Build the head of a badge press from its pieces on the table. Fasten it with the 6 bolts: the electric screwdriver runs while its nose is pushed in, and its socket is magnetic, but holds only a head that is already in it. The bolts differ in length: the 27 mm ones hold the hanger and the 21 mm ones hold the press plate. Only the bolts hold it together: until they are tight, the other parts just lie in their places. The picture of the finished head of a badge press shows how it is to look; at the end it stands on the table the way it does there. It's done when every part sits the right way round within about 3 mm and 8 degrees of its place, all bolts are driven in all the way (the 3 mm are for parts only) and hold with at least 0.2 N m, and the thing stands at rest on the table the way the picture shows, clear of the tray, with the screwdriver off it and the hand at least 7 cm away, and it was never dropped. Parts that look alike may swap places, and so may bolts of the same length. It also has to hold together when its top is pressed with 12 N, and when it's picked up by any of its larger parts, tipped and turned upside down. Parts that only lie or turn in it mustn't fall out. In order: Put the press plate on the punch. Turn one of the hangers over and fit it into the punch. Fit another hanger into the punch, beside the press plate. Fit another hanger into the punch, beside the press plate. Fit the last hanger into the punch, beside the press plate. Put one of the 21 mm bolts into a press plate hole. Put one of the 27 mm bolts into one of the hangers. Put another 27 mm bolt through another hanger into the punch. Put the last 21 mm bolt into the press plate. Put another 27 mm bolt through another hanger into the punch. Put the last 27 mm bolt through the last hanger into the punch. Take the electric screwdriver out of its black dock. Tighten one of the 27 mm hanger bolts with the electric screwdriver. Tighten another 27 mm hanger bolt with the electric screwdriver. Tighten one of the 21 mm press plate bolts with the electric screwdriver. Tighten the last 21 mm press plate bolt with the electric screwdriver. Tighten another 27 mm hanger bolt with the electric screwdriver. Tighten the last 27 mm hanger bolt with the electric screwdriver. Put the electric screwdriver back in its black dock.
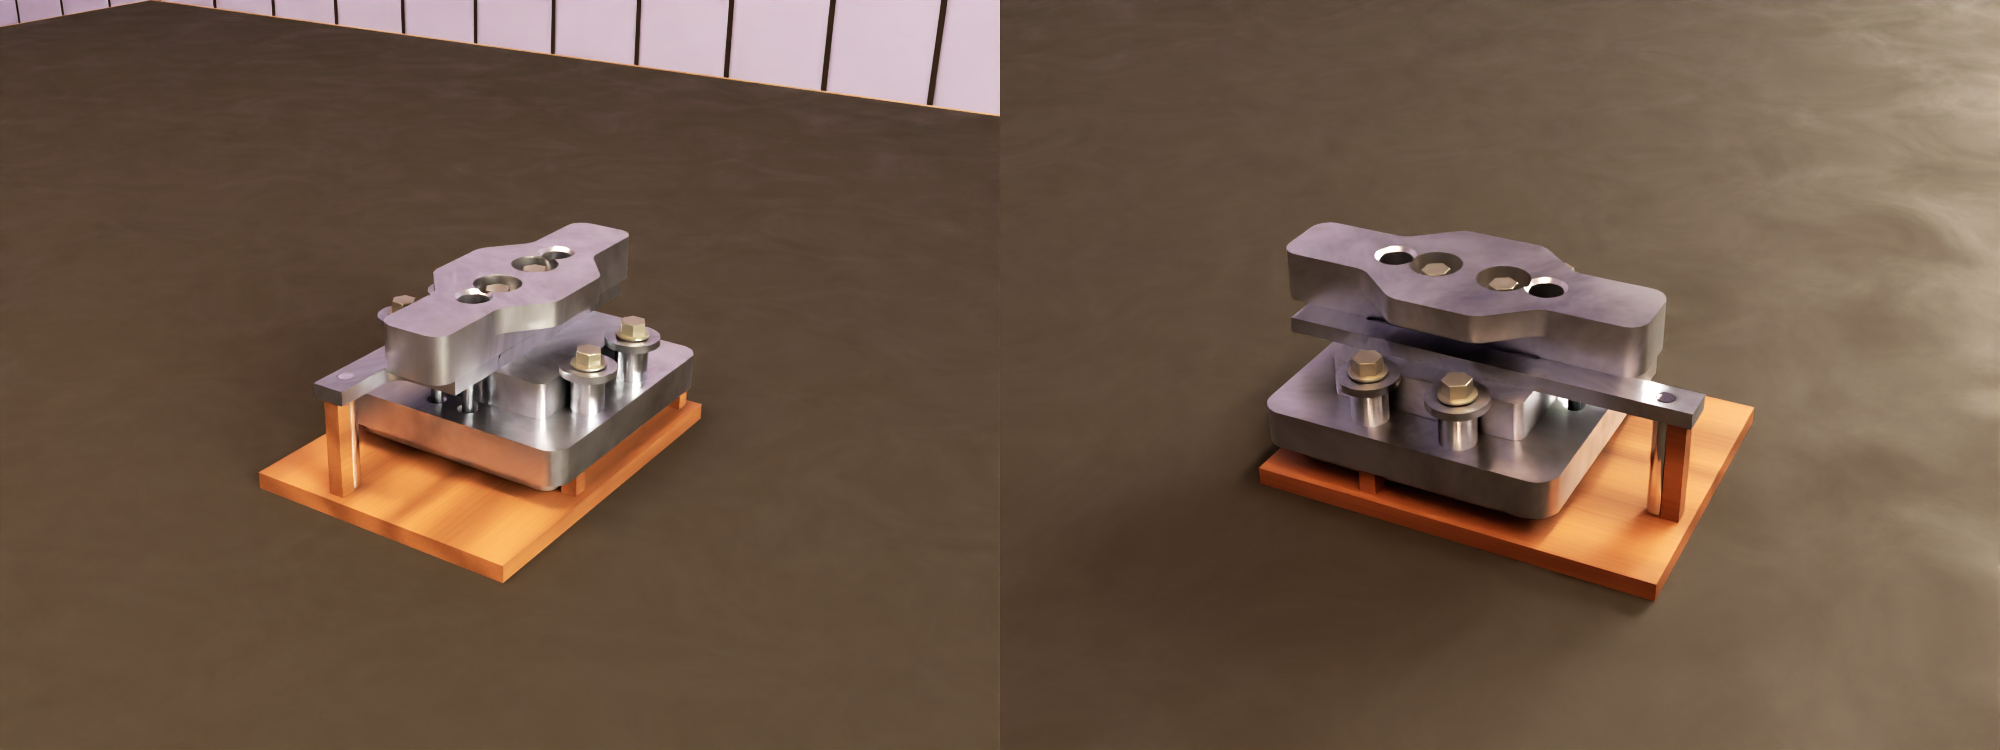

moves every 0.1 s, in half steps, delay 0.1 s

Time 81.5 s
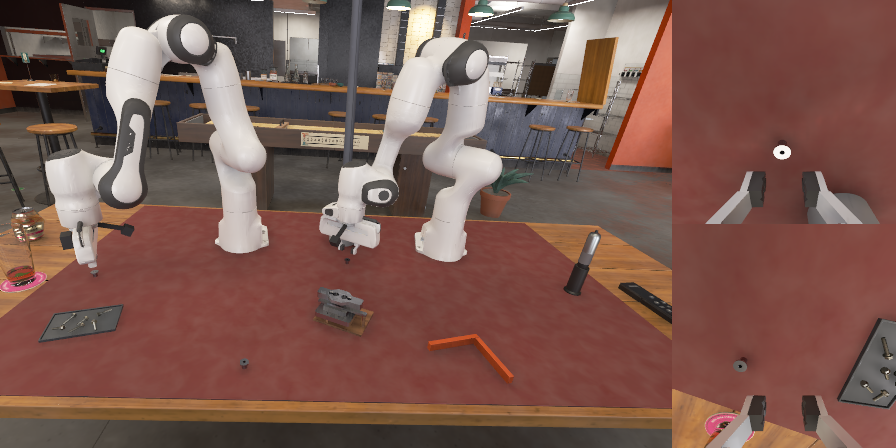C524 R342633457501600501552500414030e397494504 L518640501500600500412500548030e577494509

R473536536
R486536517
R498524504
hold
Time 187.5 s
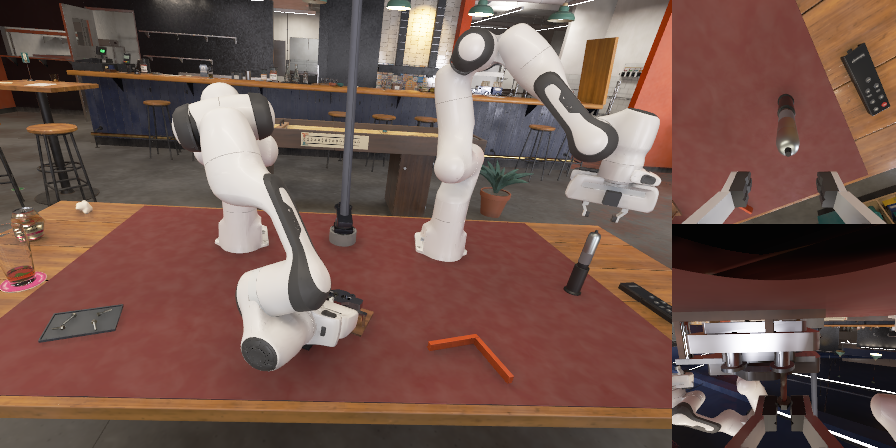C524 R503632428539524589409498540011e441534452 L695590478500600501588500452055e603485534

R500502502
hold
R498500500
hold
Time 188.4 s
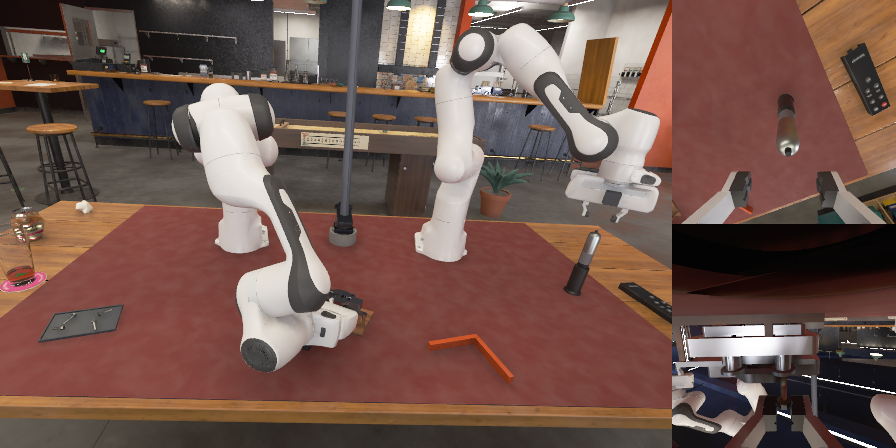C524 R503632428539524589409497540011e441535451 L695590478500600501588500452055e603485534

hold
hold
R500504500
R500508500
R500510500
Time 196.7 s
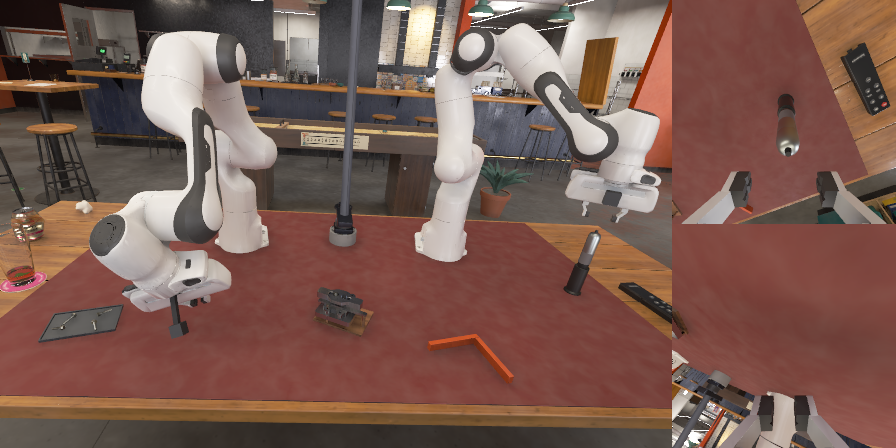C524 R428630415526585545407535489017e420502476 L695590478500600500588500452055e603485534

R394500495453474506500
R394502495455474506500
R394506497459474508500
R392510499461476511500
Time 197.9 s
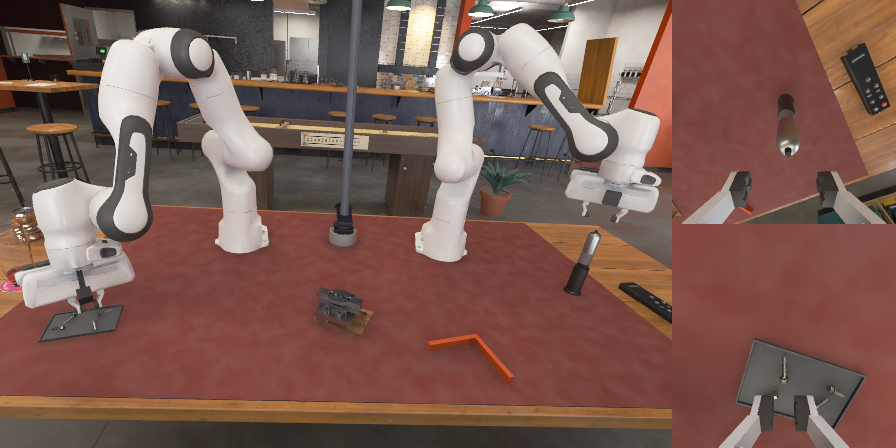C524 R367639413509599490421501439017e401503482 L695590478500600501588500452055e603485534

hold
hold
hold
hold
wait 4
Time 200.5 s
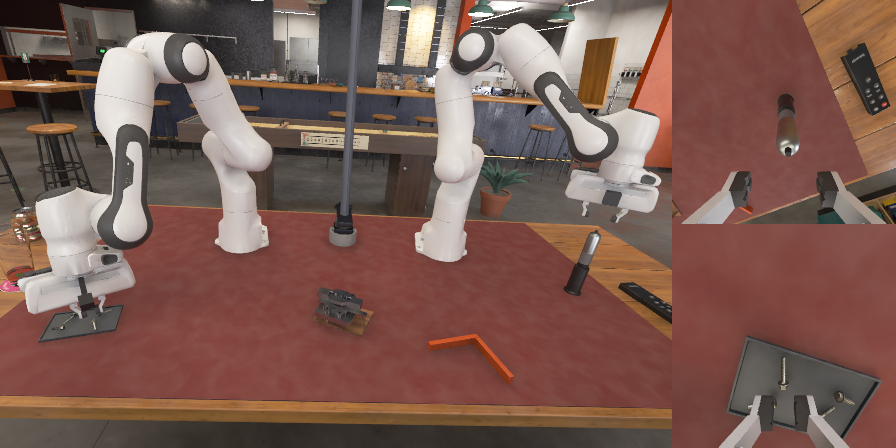C524 R366645415508599490421501439017e398505480 L695590478500600501588500452055e603485534

R496518504
R498512502500502500500
R500512500
R502510500
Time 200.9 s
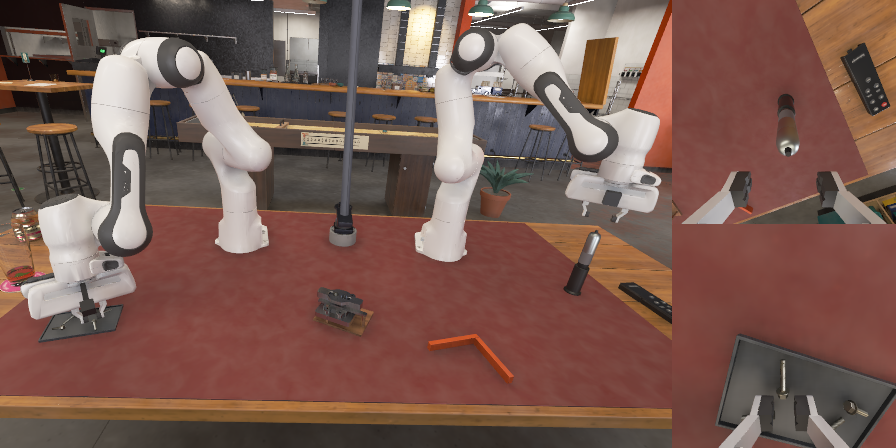C524 R365648416508599490420501439017e396507478 L695590478500600501588500452055e603485534

R502508500
R500504500
hold
hold
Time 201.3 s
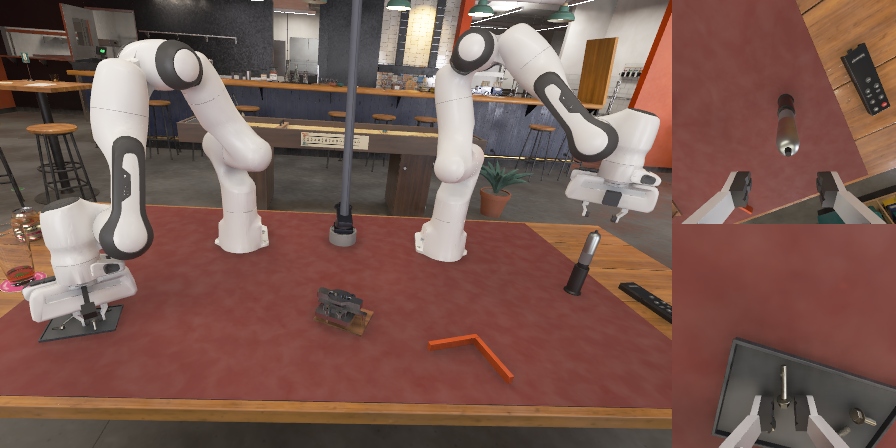C524 R365650416508599490420501440017e396508477 L695590478500600501588500452055e603485534

R500500500500500500490
hold
hold
hold
hold
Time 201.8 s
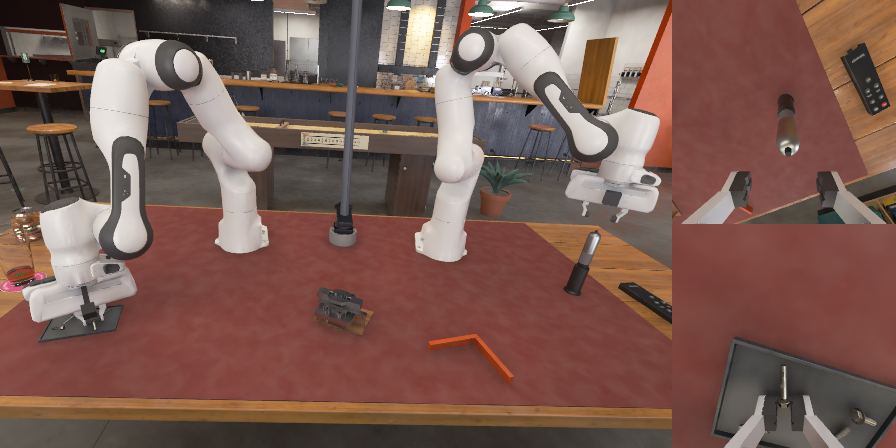C524 R365650416508599490420501440011e396508477 L695590478500600501588500452055e603485534

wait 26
R500498500
R500486500
R504474502
R516458503
R535452509502498500500
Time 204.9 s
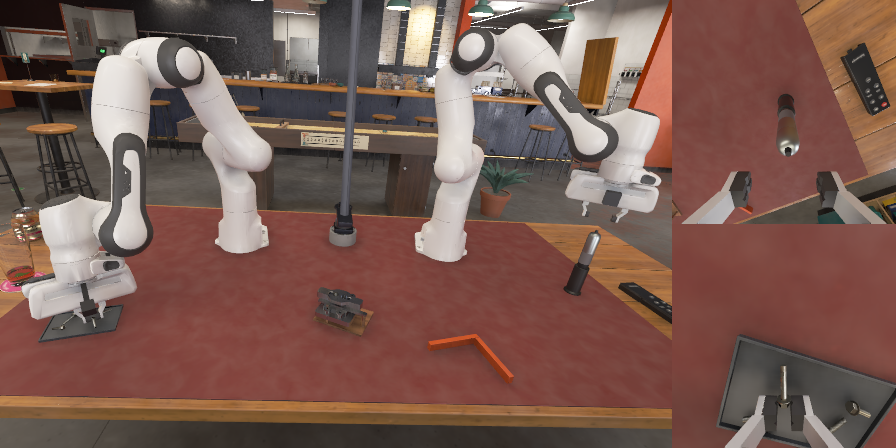C524 R365647416508599490420500440011e397506479 L695590478500600501588500452055e603485534

R561450513504494502500
R583458519508488505500
R596470524513476511500
R600478527517468516500
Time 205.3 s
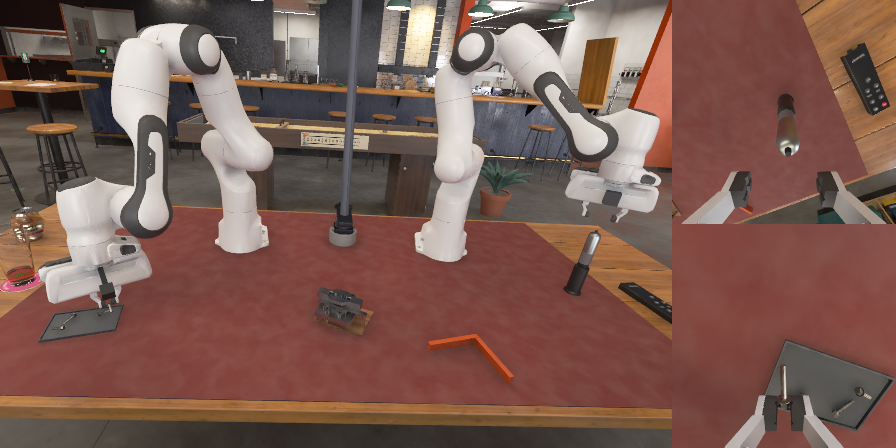C524 R377637419507599492423500436011e407498486 L695590478500600501588500452055e603485534

R600480527518462520500
R598480527520458522500
R600484527520454526500
R598486527518452528500
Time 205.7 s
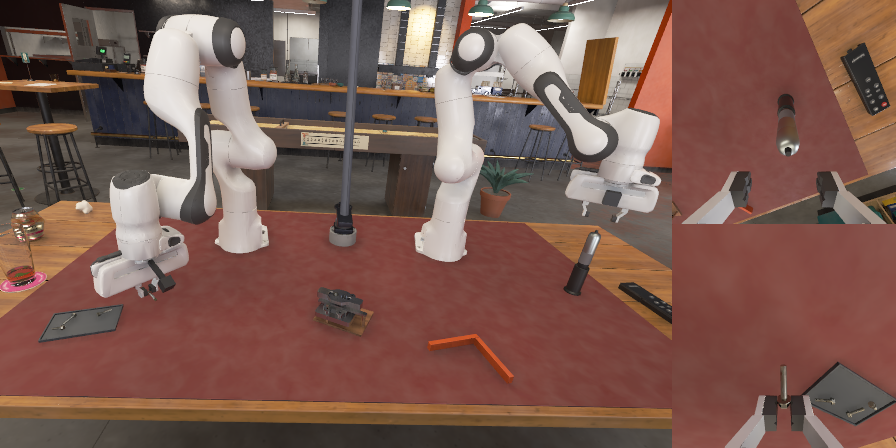C524 R398632425492600505443500418011e419492493 L694590478500600501588500452055e603485534

R598486527513450531500
R598488527511450533500
R600490527509448535500
R598488525507448537500
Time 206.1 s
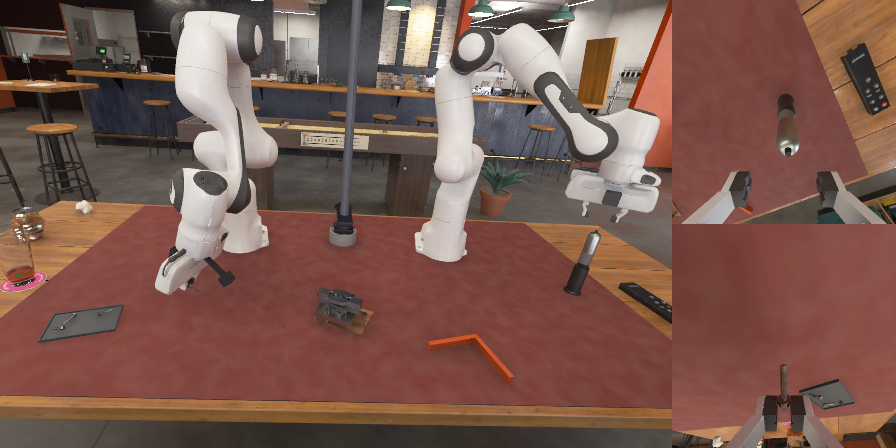C524 R422629431463593507481500402011e429490499 L695590478500600501588500452055e603485534

R594490522501448536500
R589492520497450536500
R586492522495450536500
R586490522493450534500
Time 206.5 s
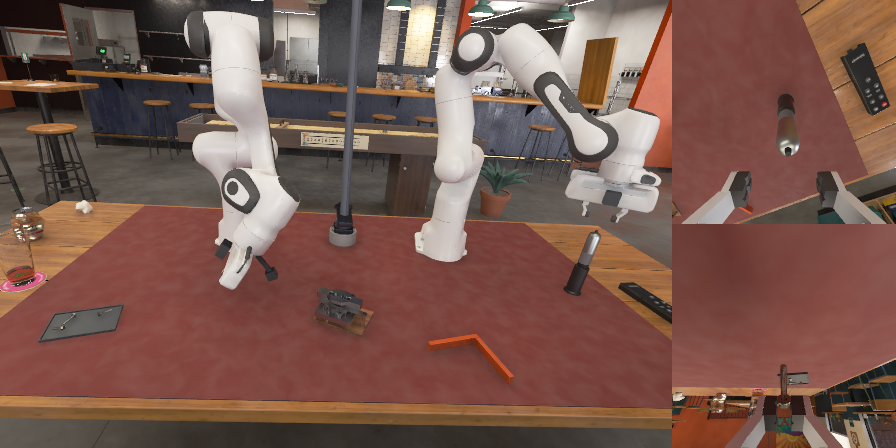C524 R441627436440579488520500402011e437490500 L695590478500600501588500452055e603485534

R591490520489450531500
R593492516485452531500
R595494514481452530500
R595494514479452528500
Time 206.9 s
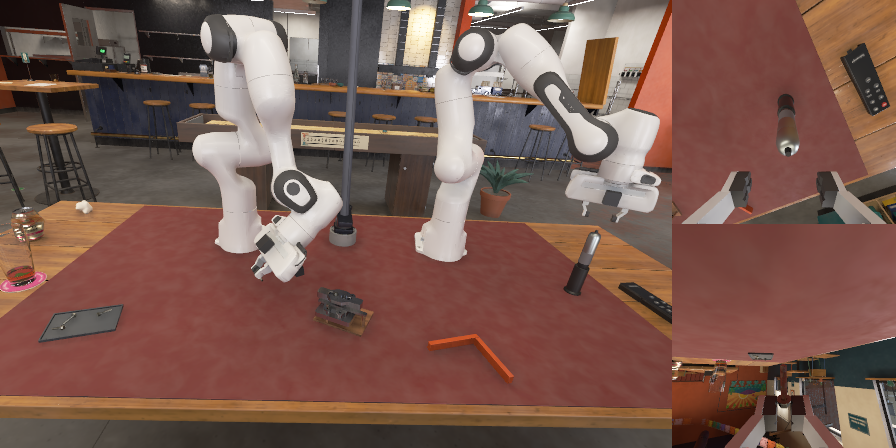C524 R458625439434564462550500414011e444491500 L695590478500600501588500452055e603485534

R599492517478454524500
R603490519476456522500
R607492521476456520500
R604498523477460516500
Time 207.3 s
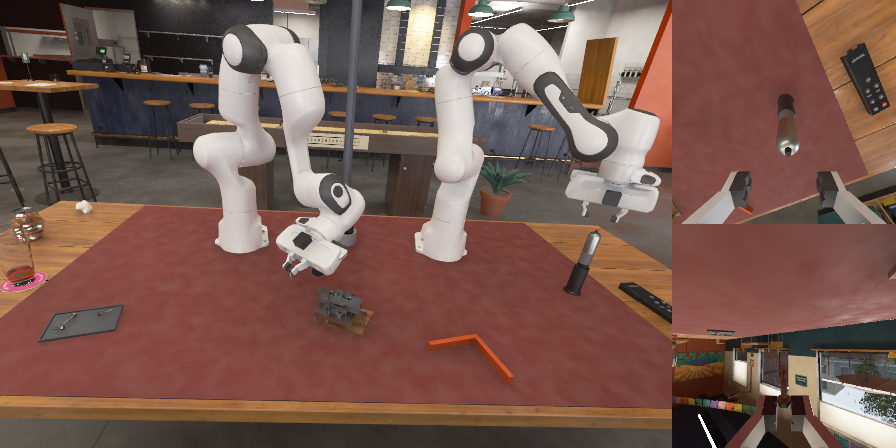C524 R479623442442544431576500435011e456496498 L695590478500600501588500452055e603485534

R603502521479466512500
R599504521483472511500
R589514520490484505500
R575526517496494502500
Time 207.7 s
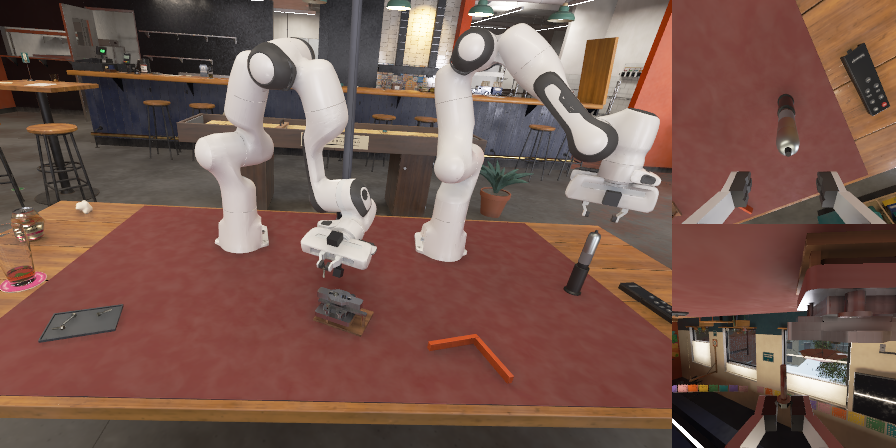C524 R504623448460526412591500458011e471505496 L695590478500600501588500452055e603485534

R543532510
R516532505
R502520500
hold
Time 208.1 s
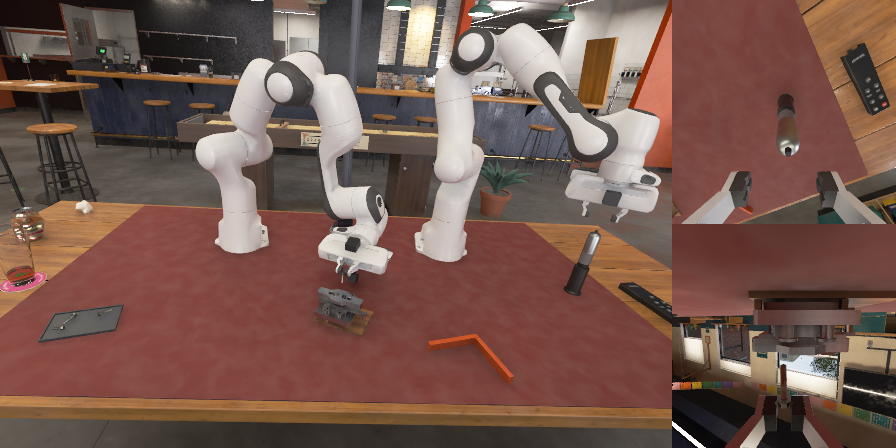C524 R512629450461525412591500459011e477511494 L695590478500600501588500452055e603485534

hold
hold
hold
hold
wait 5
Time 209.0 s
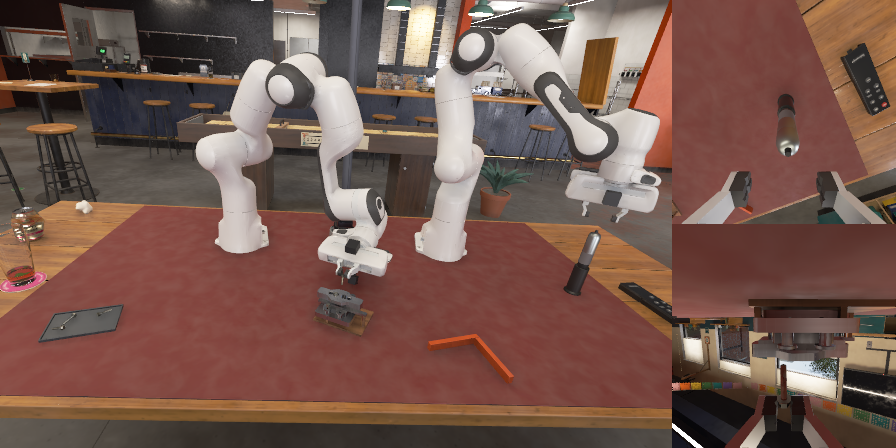C524 R512629449461525412591500459011e477511494 L695590478500600501588500452055e603485534

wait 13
R497500494
R494502481
R492502473498500500500
R492504471
R496506478
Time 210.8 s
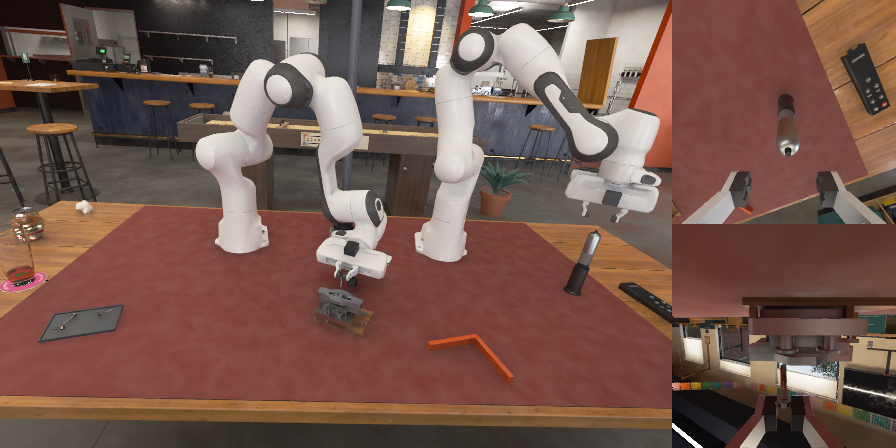C524 R511630445460524411591500459011e476511492 L695590478500600501588500452055e603485534

R497506486
R500504496
R500502500
hold
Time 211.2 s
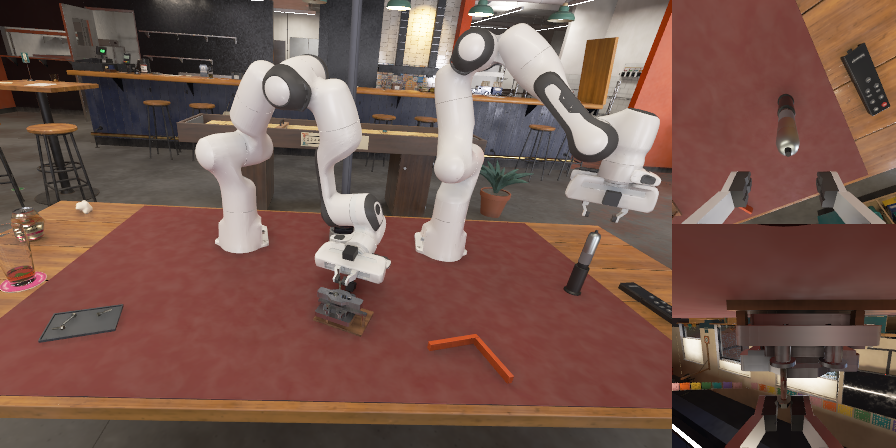C524 R511631443461524411591500459011e477512491 L695590478500600501588500452055e603485534

R500502502
hold
R500502502
hold
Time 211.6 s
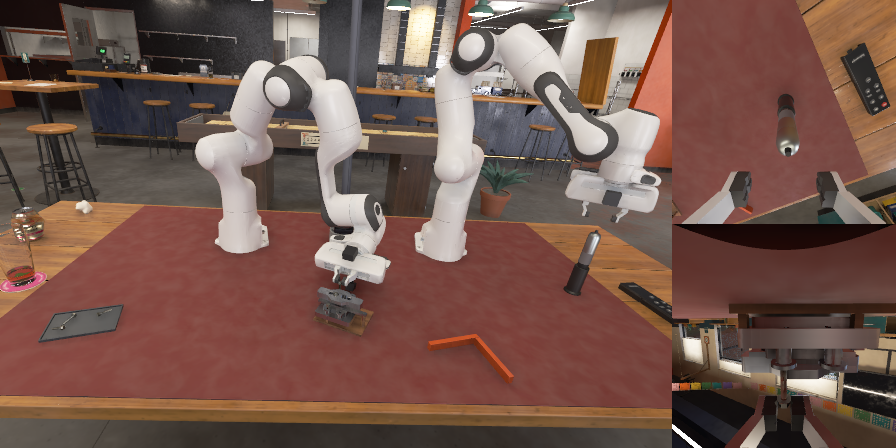C524 R511631443461524411591500459011e477512491 L695590478500600501588500452055e603485534

R500502500
hold
R498502498
hold
hold
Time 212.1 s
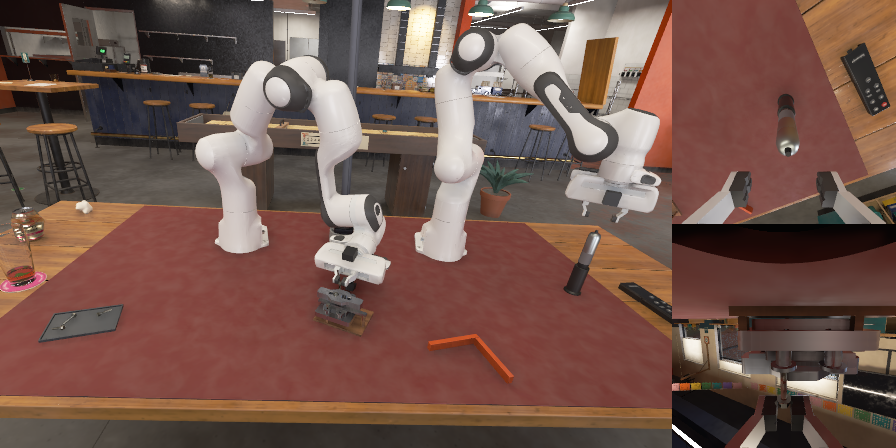C524 R510631443461524411591500459011e477513491 L695590478500600501588500452055e603485534

R502500500
R500500500
hold
hold
R500500500
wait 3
R500504500
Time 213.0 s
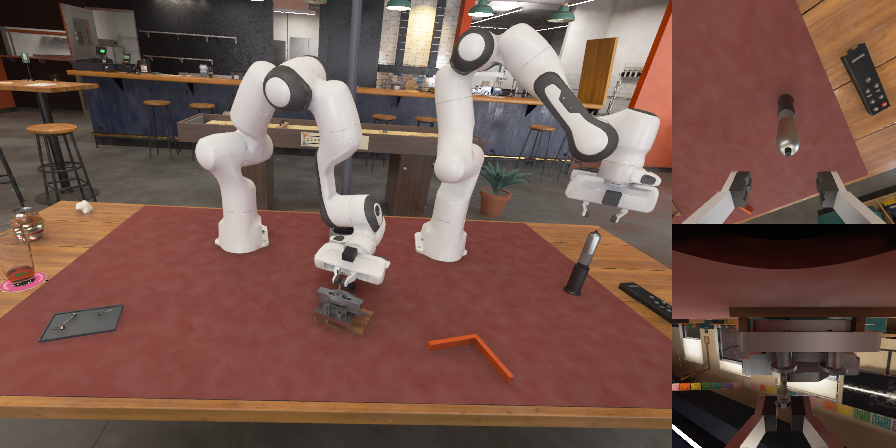C524 R510632443461524411591500459011e477513491 L695590478500600501588500452055e603485534

R500510500
R500512500
R502510500
R502506500
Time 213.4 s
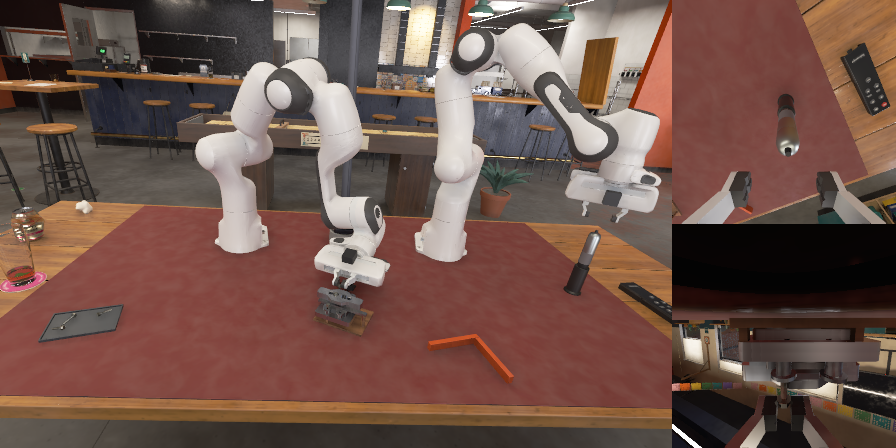C524 R510633443461524411591500459011e478514490 L695590478500600501588500452055e603485534

R502506500
hold
R502504502
R502504502
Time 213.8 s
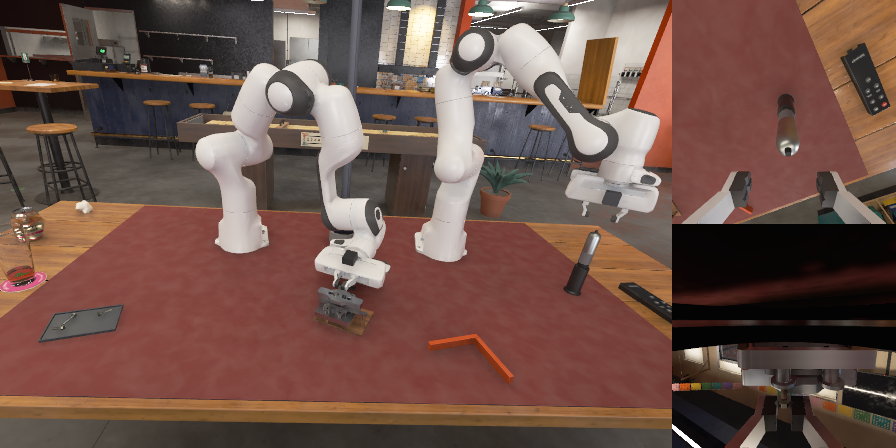C524 R511634443461524411591500459011e479515490 L695590478500600501588500452055e603485534

R502506500
R500506500
R500506500
R500504500
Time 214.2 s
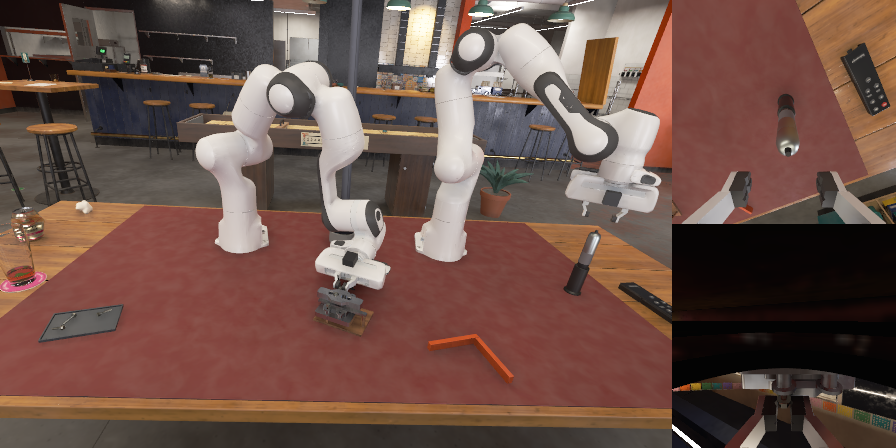C524 R511636443461524411591500459011e479516490 L695590478500600501588500452055e603485534

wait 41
R500500500500500500514
R500500500500500500504
hold
hold
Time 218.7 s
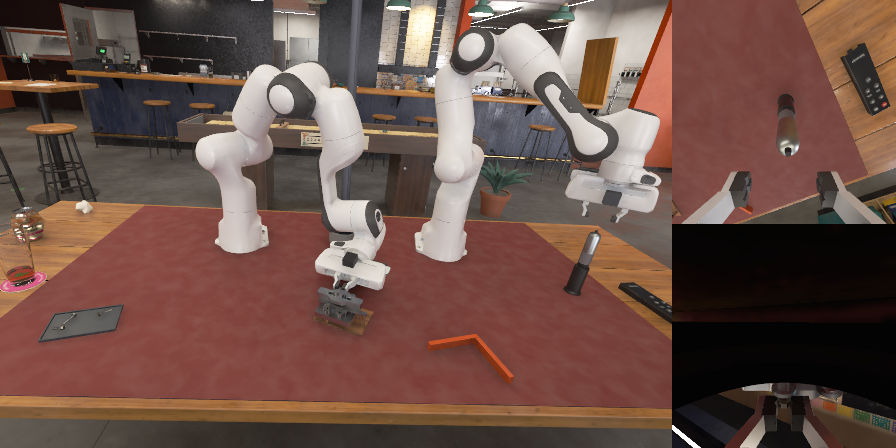C524 R511636443461524411591500459016e480516489 L695590478500600501588500452055e603485534

hold
hold
hold
R502496504
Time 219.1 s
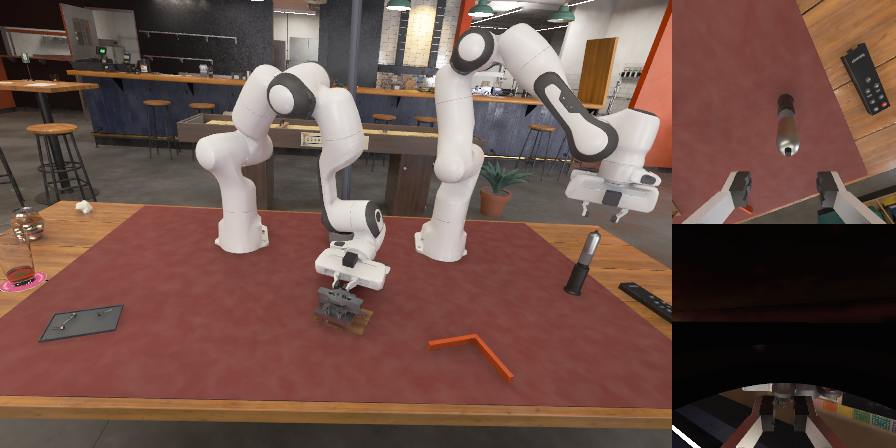C524 R511636443461524411591500459015e480516489 L695590478500600501588500452055e603485534

R505492512
R508484521
R508480527
R488472525
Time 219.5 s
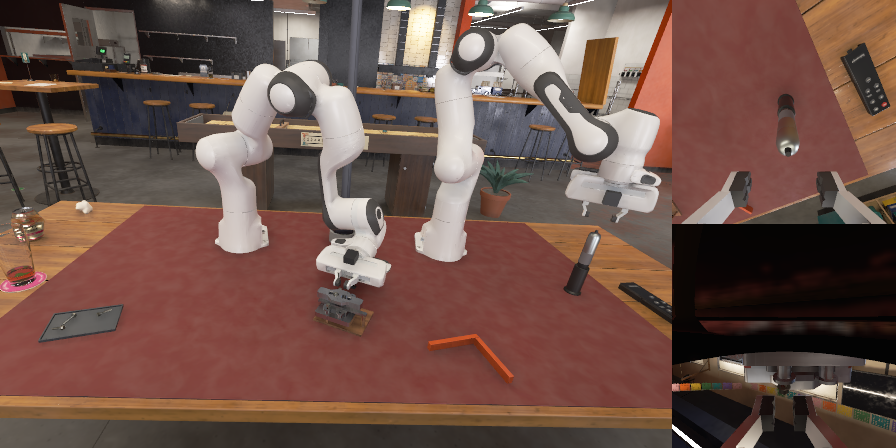C524 R512634446461524411591500460015e479514492 L695590478500600501588500452055e603485534

R456464516500500502505
R430460500502510500500
R413466486506524497500
R409472482511538493497
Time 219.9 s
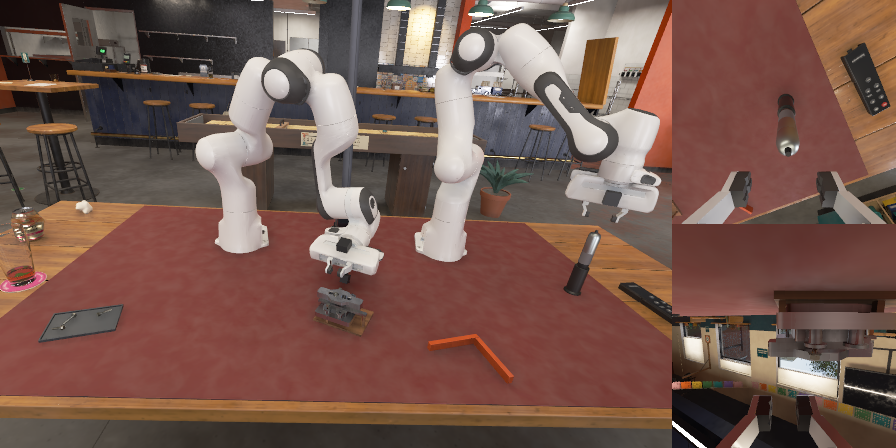C524 R504627449459525412591500458020e473507495 L695590478500600501588500452055e603485534

R411478484515550491500
R415484487515556489500
R417490489513558487507
R421492487511558485500
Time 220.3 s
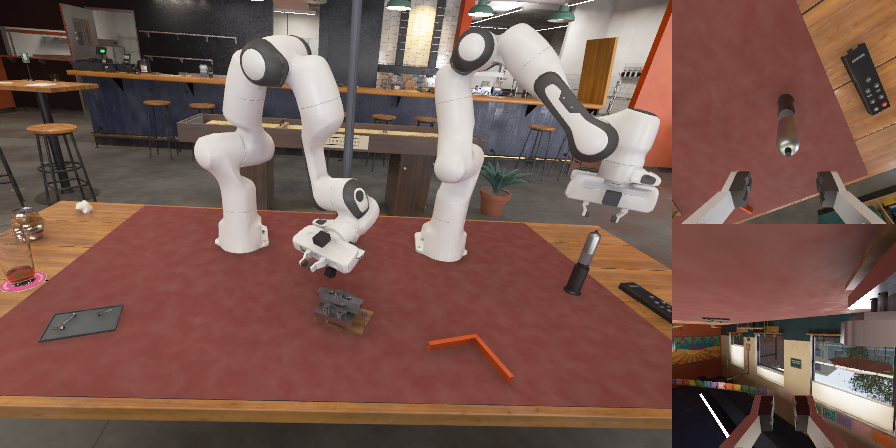C524 R483622446432537436569500427017e460499495 L695590478500600501588500452055e603485534

R427490486512558483500
R431490484510558483500
R433490486508558481500
R435492484506558480500
